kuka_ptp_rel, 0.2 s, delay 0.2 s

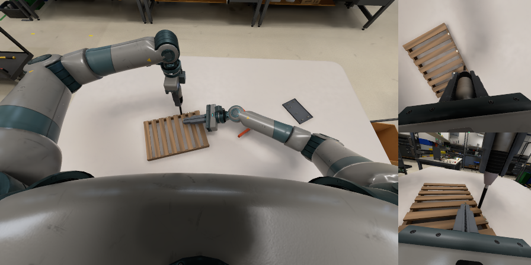R joints 33 31 -69 97 -76 30 -69, 483 79 46, 3 94 -35, 100 -3 0, 2. L joints 69 31 -79 112 -107 96 -13, 534 108 159, 1 0 -100, 100 -3 1, 36. Torso joints 766. Base. Camera 115 1 709, 42 1 -91, 2 -100 0

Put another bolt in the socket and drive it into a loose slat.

R: GRIP(4.4)
L: GRIP(0.4)
